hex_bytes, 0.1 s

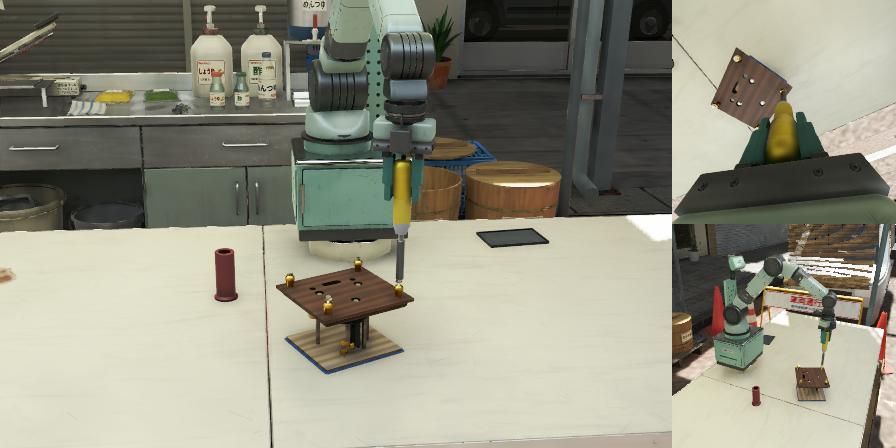R 112 412 1330, 0 100 -1, 97 0 -24, 34. Camera 707, 0 33 94, 100 -1 0

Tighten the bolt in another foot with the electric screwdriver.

800800806800800800FFC
